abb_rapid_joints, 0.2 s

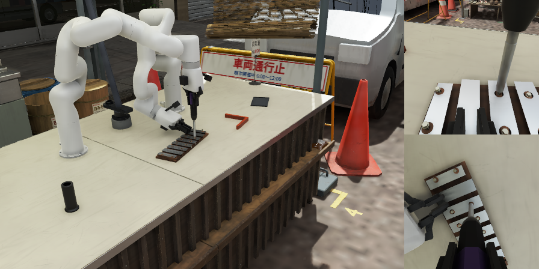R joints 27 17 23 101 -7 63 -27, 433 71 203, 1 1 -100, 98 -19 0, 28. L joints 76 21 -6 148 -90 65 168, 359 91 41, 90 24 -37, 26 -97 0, 13. Camera 1492 -1143 757, -58 70 -41, 78 63 -3
T_ROB_R: MoveAbsJ [27.0,16.7,22.7,101.3,-7.2,62.8,-27.1], vmax, fine, tool0;
T_ROB_R: g_MoveTo 28.3;
T_ROB_L: MoveAbsJ [76.0,20.7,-6.1,148.4,-89.6,65.5,168.3], vmax, fine, tool0;
T_ROB_L: g_MoveTo 12.9;

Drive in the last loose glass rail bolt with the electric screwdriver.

T_ROB_R: MoveAbsJ [27.0,16.8,22.7,101.2,-7.2,62.9,-27.2], vmax, fine, tool0;
T_ROB_R: g_MoveTo 0.0;
T_ROB_L: MoveAbsJ [75.6,21.4,-6.2,148.4,-90.4,64.2,169.0], vmax, fine, tool0;
T_ROB_L: g_MoveTo 13.0;
